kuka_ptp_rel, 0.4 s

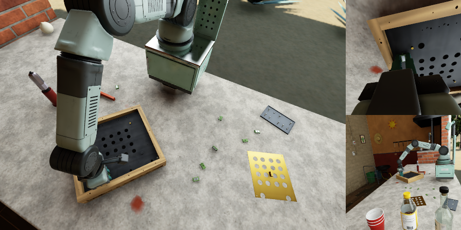R joints 3 66 10 73 -15 44 50, 585 1 55, -2 -1 -100, -61 -79 2, 15. Camera 604 231 644, -51 -19 -84, -44 89 6

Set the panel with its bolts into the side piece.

PTP_REL {A1 0.03, A2 -0.75, A3 0.06, A4 0.26, A5 0.13, A6 0.48, A7 -0.06}
GRIP(30.4)
